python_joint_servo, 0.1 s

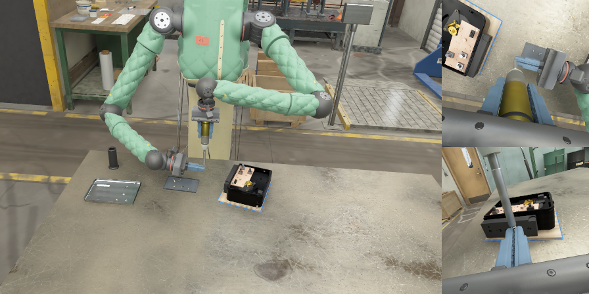R joints 17 31 -41 100 -66 50 -82, 645 9 97, 0 99 -12, 100 0 0, 2. L joints 64 31 -72 116 71 -102 79, 645 17 266, 0 0 -100, -1 -100 0, 34. Torso joints 796. Base. Camera 2036 102 1041, -86 -1 -51, -4 100 5
right.servo_j([0.305, 0.549, -0.723, 1.738, -1.148, 0.879, -1.431])
right.gripper.move(0.002)
left.servo_j([1.117, 0.543, -1.262, 2.019, 1.233, -1.788, 1.374])
left.gripper.move(0.034)
torso.move(0.796)
base.move(0.000, 0.000, 0.000)

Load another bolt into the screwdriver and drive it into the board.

right.servo_j([0.308, 0.553, -0.723, 1.745, -1.149, 0.878, -1.423])
right.gripper.move(0.000)
left.servo_j([1.118, 0.543, -1.261, 2.020, 1.234, -1.789, 1.374])
left.gripper.move(0.001)
